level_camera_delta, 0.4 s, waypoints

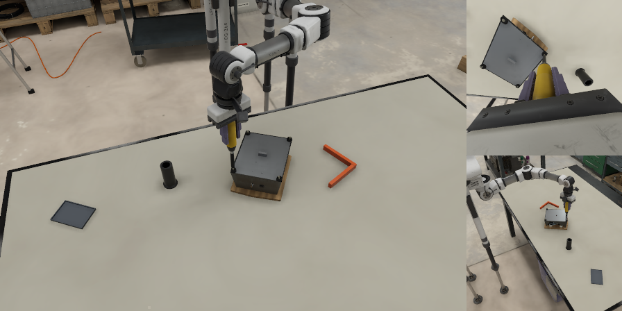R -33 723 779, 1 100 -1, -80 0 -61, 30. Base. Camera 954, -3 72 70, 100 4 0

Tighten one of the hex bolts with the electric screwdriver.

R500500500501500499490 B500500500
